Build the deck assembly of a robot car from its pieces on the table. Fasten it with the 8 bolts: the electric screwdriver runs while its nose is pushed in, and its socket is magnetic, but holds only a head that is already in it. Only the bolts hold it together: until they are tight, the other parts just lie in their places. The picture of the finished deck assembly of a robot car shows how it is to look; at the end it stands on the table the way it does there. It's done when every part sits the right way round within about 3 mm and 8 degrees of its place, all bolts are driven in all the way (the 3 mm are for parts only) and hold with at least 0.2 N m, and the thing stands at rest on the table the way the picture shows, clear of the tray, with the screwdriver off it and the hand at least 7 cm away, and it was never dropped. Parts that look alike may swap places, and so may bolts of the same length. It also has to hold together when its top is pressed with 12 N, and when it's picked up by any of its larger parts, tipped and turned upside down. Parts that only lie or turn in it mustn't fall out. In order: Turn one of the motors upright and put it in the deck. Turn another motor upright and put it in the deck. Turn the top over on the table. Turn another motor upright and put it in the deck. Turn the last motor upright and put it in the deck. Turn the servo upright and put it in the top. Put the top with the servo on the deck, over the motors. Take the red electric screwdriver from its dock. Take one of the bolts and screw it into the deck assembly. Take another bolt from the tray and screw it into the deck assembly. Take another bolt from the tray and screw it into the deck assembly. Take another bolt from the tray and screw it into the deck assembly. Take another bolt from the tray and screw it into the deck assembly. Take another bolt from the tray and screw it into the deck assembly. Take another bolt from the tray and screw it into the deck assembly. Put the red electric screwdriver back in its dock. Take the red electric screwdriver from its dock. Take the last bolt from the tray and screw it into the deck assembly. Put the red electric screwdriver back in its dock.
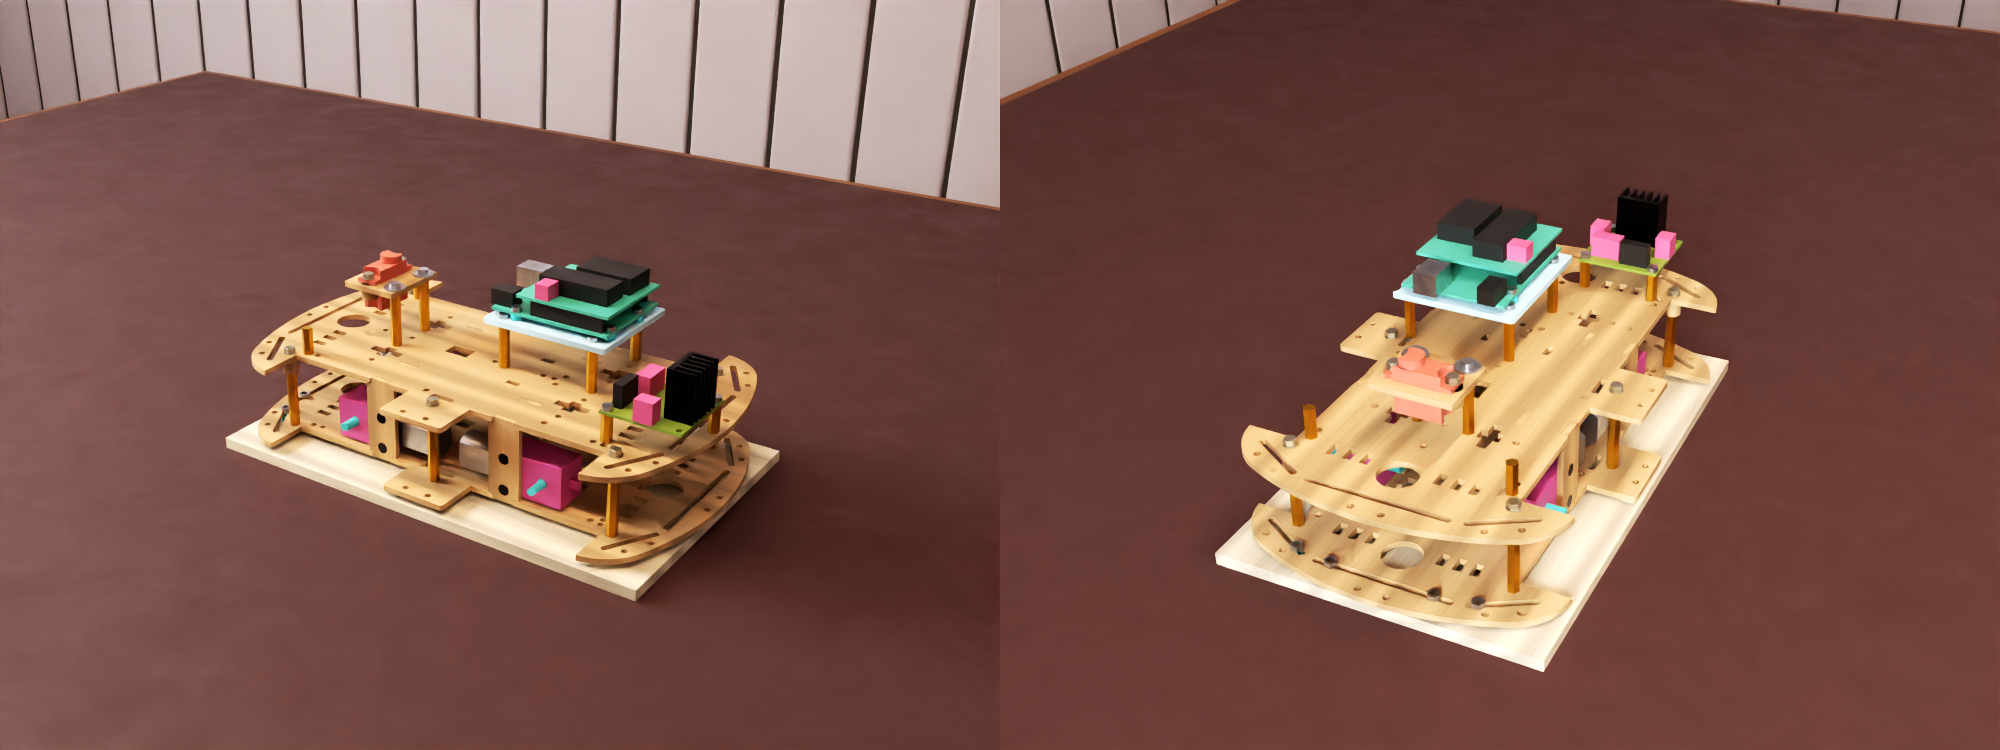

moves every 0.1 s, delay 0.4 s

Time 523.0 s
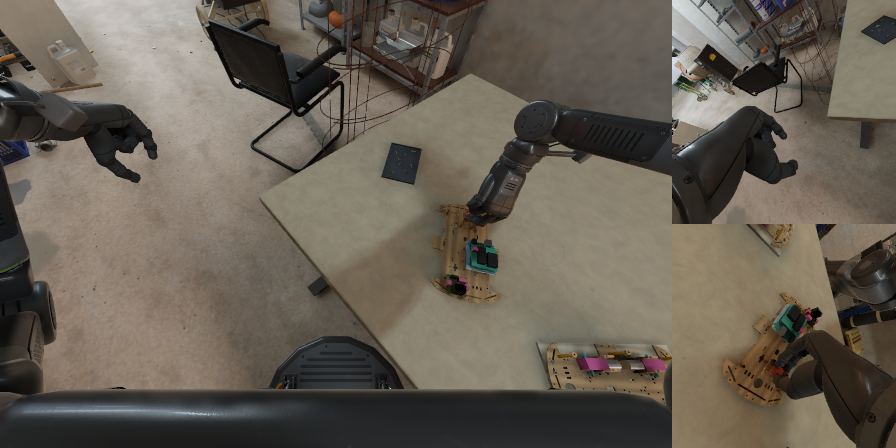C558 R585630341488595528476525406006t515535624i524556625m506557625r490543556l478542551e621547288 L418581331500600499484499401023t515479624i516426626m506456574r490459566l479461560e386594270 E500555

R502500498499501499500
R501499498499501497500t502517494
R499499499498501494500
R497499499498502492500
R496499500498503490500
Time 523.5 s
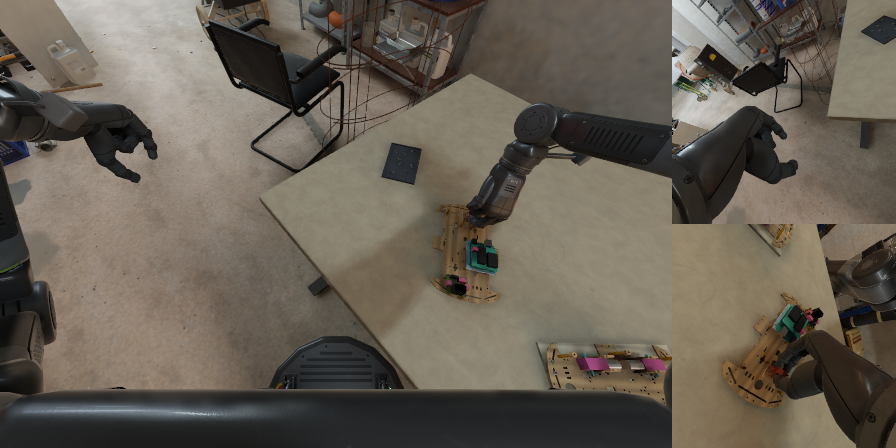C558 R585630340488595528476525406006t516535624i524556625m506557625r490543556l478542551e621547288 L418581331500600499484499401023t515479624i516426626m506456574r490459566l479461560e386594270 E500555

R496500500498503490500
R497500500497502491500
R498500500498502493500
R498500499499501496500
R499500499499500499500
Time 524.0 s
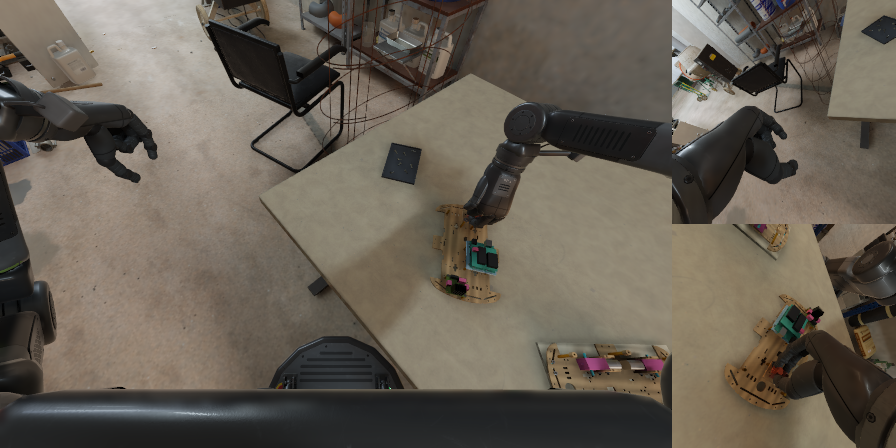C558 R585630340499597526476525406006t516535624i524556625m506557625r490543556l478542551e618546291 L418581331500600499484499401023t515479624i516426626m506456574r490459566l479461560e386594270 E500555

R499499500496499503500
R500499502492499506500
R501499503490500507500
R501500503489500506500
R501500503489500504500
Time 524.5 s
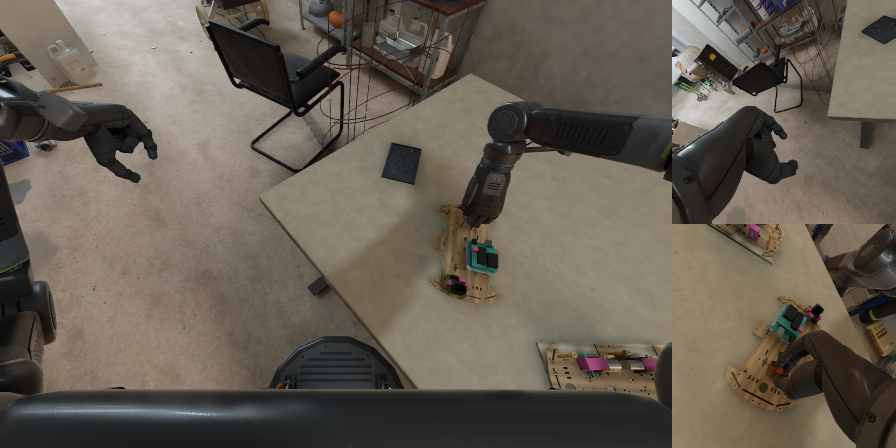C558 R585630340510597523476525406006t516535624i524556625m506557625r490543556l478542551e615546294 L418581331500600499484499401023t515479624i516426626m506456574r490459566l479461560e386594270 E500555

R501500503490500503500e482506514
R501499502492500502500
R501499501495500501500
R500501500499500500500
R500500500503500499500
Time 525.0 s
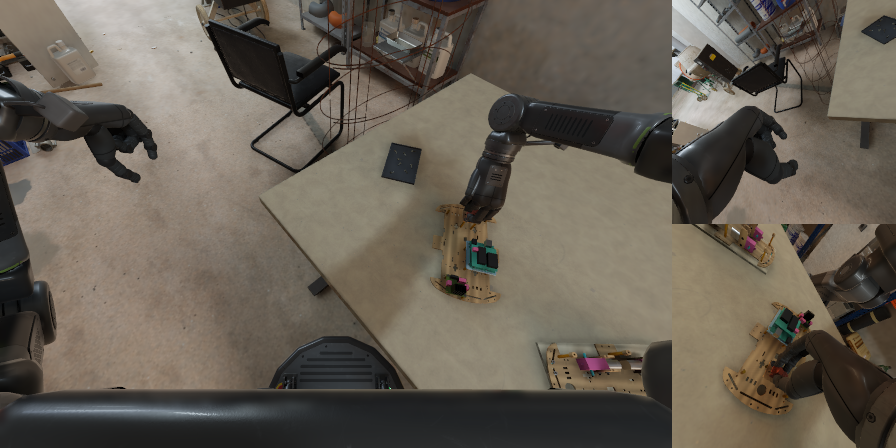C558 R585631341500600506475506403006t516535624i524556625m506557625r490543556l478542551e610550299 L418581331500600499484499401023t515479624i516426626m506456574r490459566l479461560e386594270 E500555

R500499499
hold
hold
hold
hold
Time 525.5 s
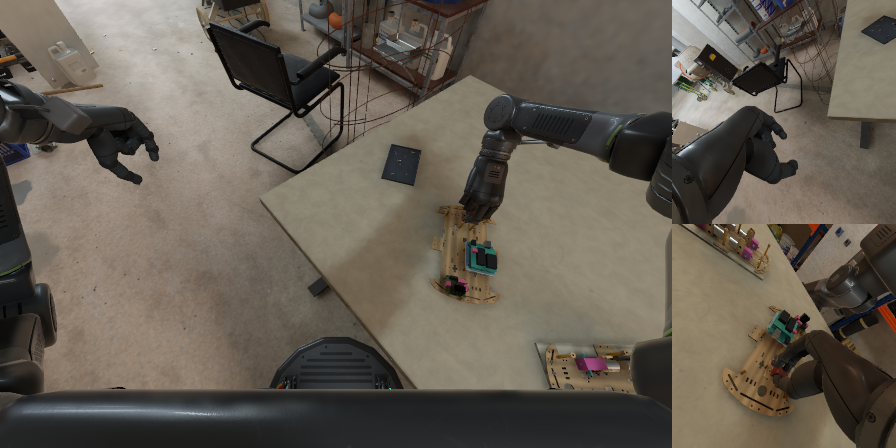C558 R585632342499600500475499403006t516535624i524556625m506557625r490543556l478542551e606552302 L418582332500600499484499401023t515479624i516426626m506456574r490459566l479461560e387595270 E500555

hold
hold
hold
R500500499
R500501499
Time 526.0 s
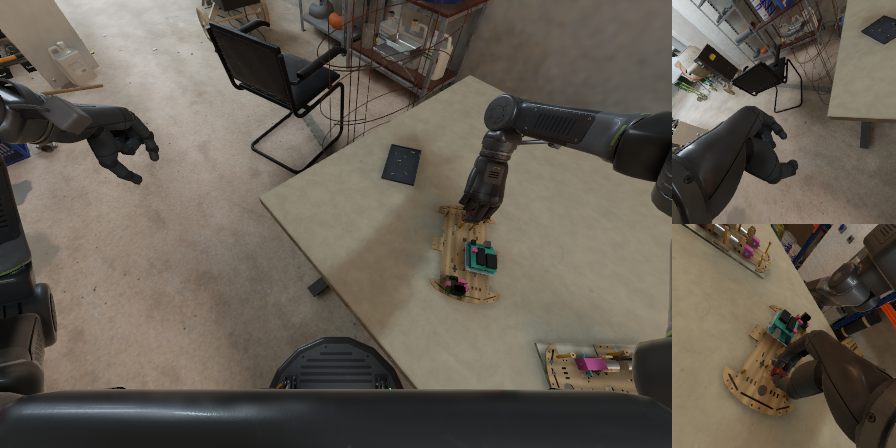C558 R585632343499600501475501403006t516535624i524556625m506557625r490543556l478542551e606552302 L418582332500600499484499401023t515479624i516426626m506456574r490459566l479461560e387595270 E500555

R500502499
R500502499
R501502499
hold
hold
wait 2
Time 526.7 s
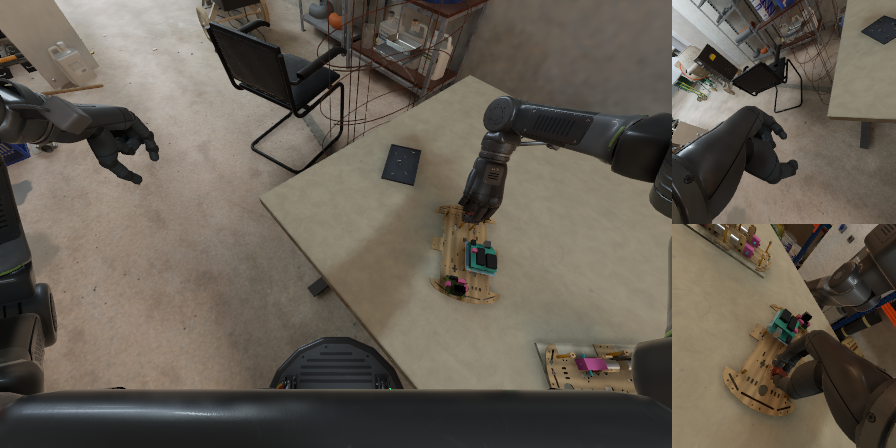C558 R585633342499600501475501403006t516535624i524556625m506557625r490543556l478542551e606552302 L418582332500600499484499401023t515479624i516426626m506456574r490459566l479461560e387595270 E500555

hold
Rt501515495i498492497m500494498
Rt501507498i499496499m500497499
Rt500499500i500501500m500501500
hold
Rt500499500i500502500m500502500
Rt500499499i500503500m500503500
Rt500497499i500505500m500505500
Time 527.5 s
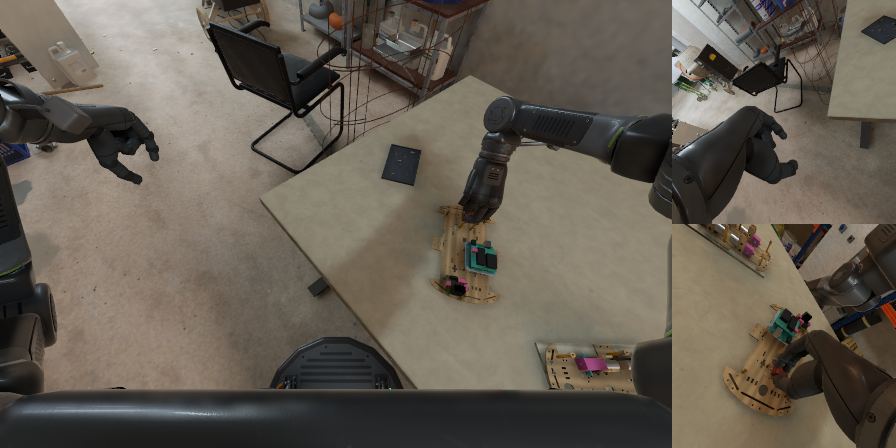C558 R585633343499600501475501403007t516534625i524556625m506556625r490543556l478542551e606553302 L418582332501600499484499401023t515479624i516426626m506456574r490459566l479461560e387595270 E500555

Rt500494500i500511501m500510501r500498503l501498502
Rt499495500i501512501m500511501r500498506l501497503
Rt499498500i501512501m500511502r500498506l500498505
Ri501511502m500509502r500499506l500499505
Ri501510502l500500504
Ri501510502r500500503l500500503
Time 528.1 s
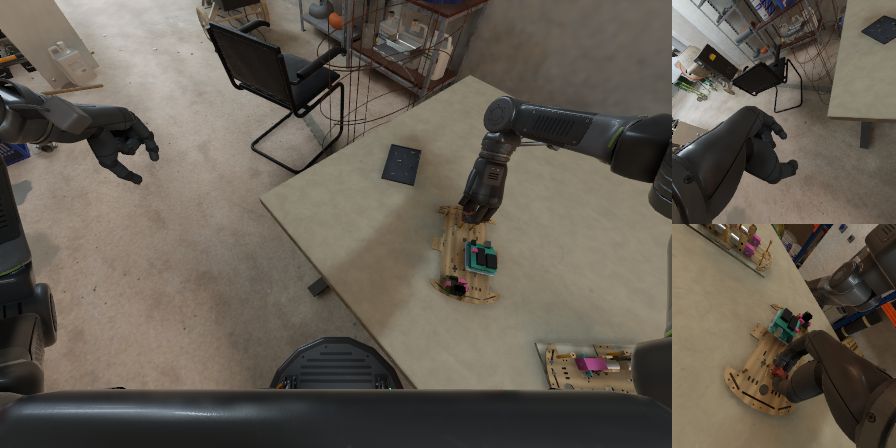C558 R585633343499600501475501403015t516530624i523559624m506560624r490542557l478541552e606553302 L418582332500600499484499401023t515479624i516426626m506456574r490459566l479461560e387595270 E500555

Rm501506502
Ri501510503m501506503
Ri501510503
Ri501511502
R500500496t500495500i501516501m501510502
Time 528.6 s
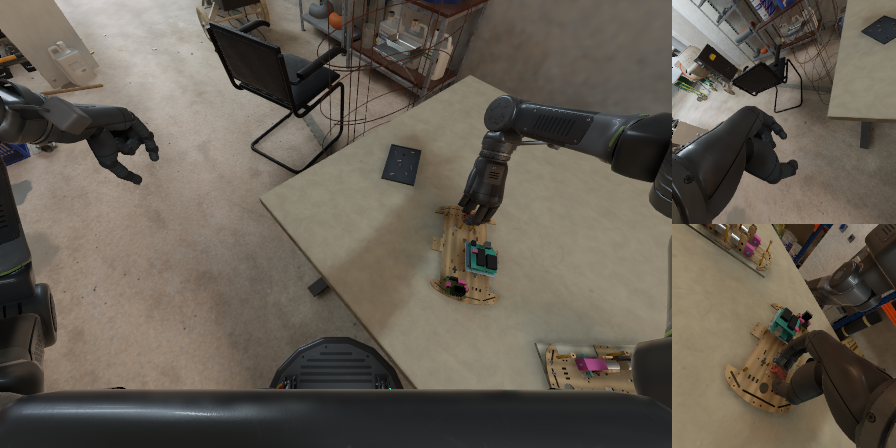C558 R585633343499600501475501403023t515527624i523564624m506567624r490540566l479539559e606552302 L418582332500600499484499401023t515479624i516426626m506456574r490460566l479461560e387595270 E500555

R499489496t500493500i501520501m501514502
R499478497i501518500m500513501
R499471499i500498499m499501499
R500475499i499491500m499494499
R500485499i499491500
